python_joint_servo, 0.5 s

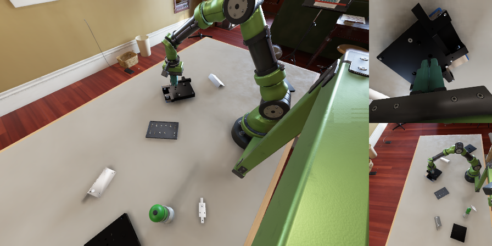R joints -12 34 -11 94 -16 58 47, 468 9 78, 6 -11 -99, 86 51 0, 5. Camera 28 444 537, 38 -45 -81, -76 -65 0
arm.servo_j([-0.215, 0.588, -0.196, 1.641, -0.274, 1.017, 0.826])
arm.gripper.move(0.005)

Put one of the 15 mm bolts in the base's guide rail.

arm.servo_j([-0.230, 0.644, -0.215, 1.658, -0.273, 0.906, 0.888])
arm.gripper.move(0.000)
